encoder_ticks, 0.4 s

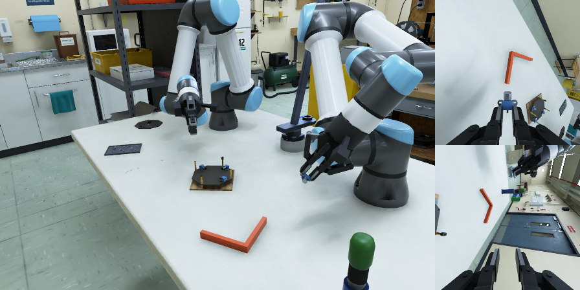R joints 17 25 133 225 44 73, 472 23 975, 42 87 -26, 10 24 96, 27. L joints -56 -40 143 91 58 -21, 370 410 940, 34 -44 -83, 52 -65 56, 14. Camera 917 860 1295, -50 -78 -38, -83 55 -5
2237,2332,3558,4609,2550,2879,27,1411,1594,3676,3088,2708,1808,14

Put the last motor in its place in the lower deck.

2235,2336,3557,4615,2545,2883,27,1621,1783,3604,3111,2606,1719,0
